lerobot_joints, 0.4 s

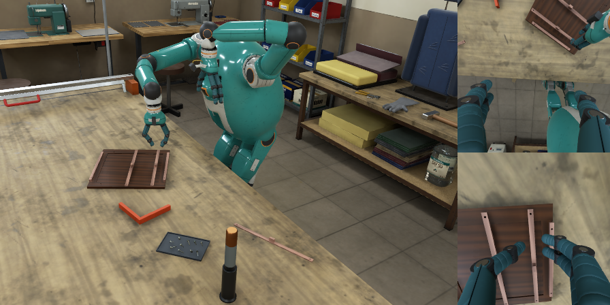R joints 101 17 -75 73 85 -86 -74, 469 103 79, -4 3 -100, -87 49 5, 26, tips 0 -22 145, 12 21 146, -12 21 146. L joints 20 131 22 121 -46 85 -47, 330 290 339, 0 0 -100, 0 -100 0, 126, tips 0 75 145, 12 -74 147, -12 -74 147. Torso joints 435. Base. Camera 1108 1598 890, -50 -73 -47, -84 54 5
{"right_j1.pos": 101.3, "right_j2.pos": 16.8, "right_j3.pos": -74.7, "right_j4.pos": 72.6, "right_j5.pos": 84.9, "right_j6.pos": -85.5, "right_j7.pos": -73.9, "right_grip.pos": 21, "right_thumb_x.pos": 0.0, "right_thumb_y.pos": -22.2, "right_thumb_z.pos": 145.5, "right_index_x.pos": 11.5, "right_index_y.pos": 20.6, "right_index_z.pos": 146.4, "right_middle_x.pos": -11.5, "right_middle_y.pos": 21.2, "right_middle_z.pos": 146.4, "left_j1.pos": 19.6, "left_j2.pos": 131.2, "left_j3.pos": 22.0, "left_j4.pos": 121.4, "left_j5.pos": -45.5, "left_j6.pos": 84.6, "left_j7.pos": -46.9, "left_grip.pos": 100, "left_thumb_x.pos": 0.0, "left_thumb_y.pos": 75.1, "left_thumb_z.pos": 145.4, "left_index_x.pos": 11.5, "left_index_y.pos": -74.1, "left_index_z.pos": 146.5, "left_middle_x.pos": -11.5, "left_middle_y.pos": -74.1, "left_middle_z.pos": 146.5, "t1.pos": 434.9, "forward.pos": 0.0, "left.pos": 0.0, "turn_left.pos": 0.0}

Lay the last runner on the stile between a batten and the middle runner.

{"right_j1.pos": 101.7, "right_j2.pos": 16.8, "right_j3.pos": -74.2, "right_j4.pos": 72.6, "right_j5.pos": 85.3, "right_j6.pos": -86.1, "right_j7.pos": -73.9, "right_grip.pos": 22, "right_thumb_x.pos": 0.0, "right_thumb_y.pos": -22.6, "right_thumb_z.pos": 145.5, "right_index_x.pos": 11.5, "right_index_y.pos": 21.3, "right_index_z.pos": 146.4, "right_middle_x.pos": -11.5, "right_middle_y.pos": 21.9, "right_middle_z.pos": 146.4, "left_j1.pos": 19.5, "left_j2.pos": 131.2, "left_j3.pos": 22.0, "left_j4.pos": 121.4, "left_j5.pos": -45.5, "left_j6.pos": 84.6, "left_j7.pos": -47.0, "left_grip.pos": 100, "left_thumb_x.pos": 0.0, "left_thumb_y.pos": 75.1, "left_thumb_z.pos": 145.4, "left_index_x.pos": 11.5, "left_index_y.pos": -74.1, "left_index_z.pos": 146.5, "left_middle_x.pos": -11.5, "left_middle_y.pos": -74.1, "left_middle_z.pos": 146.5, "t1.pos": 435.0, "forward.pos": 0.0, "left.pos": 0.0, "turn_left.pos": 0.0}
